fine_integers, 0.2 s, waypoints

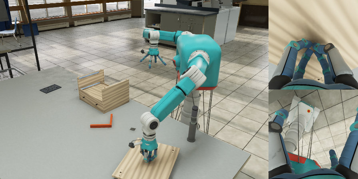R 308 -53 1017, 0 0 -100, -31 -95 0, 123, tips 0 -68 123, 96 0 109, 0 68 123, -96 0 109. L 318 729 805, 0 0 -100, 95 -33 0, 0, tips 0 5 123, 12 0 122, 0 -7 122, -11 0 122. Base. Camera 317 1601 1588, 7 -90 -43, -100 -8 0
30810,-5317,101750,-31021,4902,-62,12265,0,-6794,12305,9603,0,10862,0,6811,12341,-9571,0,10906,31824,72891,80469,25549,18228,50,0,0,531,12268,1192,0,12224,0,-705,12196,-1062,0,12229,0,0,0

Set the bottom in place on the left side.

30793,-5340,101827,-30999,5047,-113,12349,0,-6852,12343,9592,0,10881,0,6781,12385,-9690,0,10836,31791,72821,80820,25572,18224,108,0,0,-897,11308,-708,100,11024,0,1083,10967,837,100,11029,-12,3,-10
